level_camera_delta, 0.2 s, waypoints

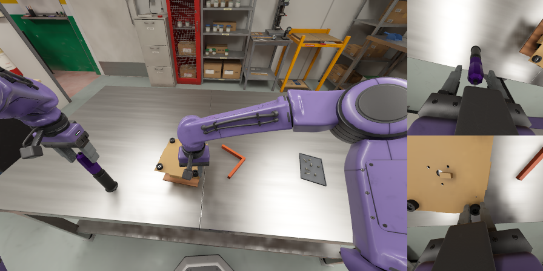R -31 479 288, 0 100 0, 100 0 5, 24. L -382 381 283, 0 100 0, 100 0 -2, 60. Base. Head -3 45. Camera 586, 0 71 71, 100 0 0

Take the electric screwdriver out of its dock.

R500500500500500500477 L500532500500500500500 B500500500 E499500
